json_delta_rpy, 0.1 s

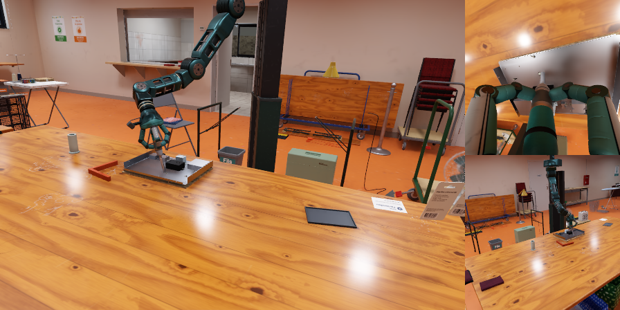R 384 345 113, -24 12 -96, 25 -95 -18, 24, tips 0 -21 135, 17 10 134, -18 10 133. Base. Camera 231 1474 494, -12 -93 -34, -99 11 5

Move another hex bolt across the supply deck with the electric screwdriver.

{"arm": {"grip": 0.06}}
